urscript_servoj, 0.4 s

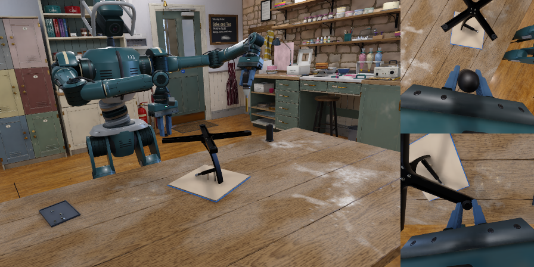R joints 78 2 -80 77 -104 96 60, 461 59 230, 0 0 -100, 22 -98 0, 23. L joints 95 82 -79 77 -68 99 108, 428 490 375, 13 -42 -90, -96 -29 0, 34. Torso joints 460. Base. Camera 1445 -339 515, -84 47 -27, 50 86 -6
servoj([1.3553, 0.0384, -1.4015, 1.3412, -1.8161, 1.6771, 1.0474]) # right
rq_move(202) # right
servoj([1.6522, 1.4265, -1.3807, 1.3509, -1.1785, 1.7203, 1.8765]) # left
rq_move(176) # left
set_torso([0.460])
set_base([0.000, 0.000, 0.0000])

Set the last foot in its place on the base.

servoj([1.3495, 0.0419, -1.4056, 1.3457, -1.8202, 1.6719, 1.0481]) # right
rq_move(232) # right
servoj([1.6540, 1.4245, -1.3798, 1.3489, -1.1795, 1.7254, 1.8788]) # left
rq_move(255) # left
set_base([0.000, 0.000, 0.0001])
